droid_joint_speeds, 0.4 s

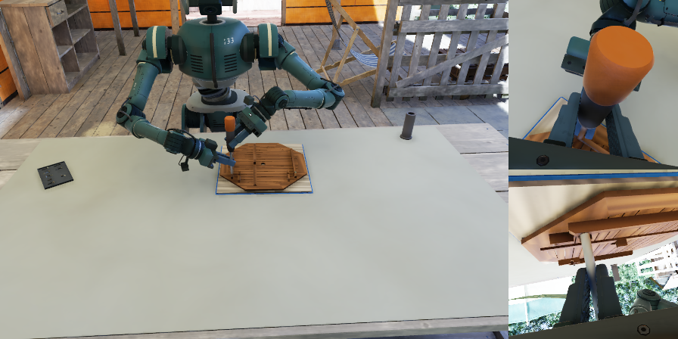R joints 53 17 -56 73 -76 71 -69, 479 56 78, -23 82 -52, -96 -27 0, 9. L joints 49 46 -50 113 -99 54 -17, 478 60 156, 30 -76 -58, -93 -37 0, 29. Torso joints 323. Base. Camera 1610 95 793, -83 3 -55, 5 100 -1

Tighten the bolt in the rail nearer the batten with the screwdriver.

[0.40, -0.52, -0.10, -1.12, 0.23, 0.90, -0.96, 1.00, -0.17, -0.12, 0.00, 0.50, -1.45, 0.29, 1.64, 1.00, -0.002, 0.000, 0.000, 0.000]
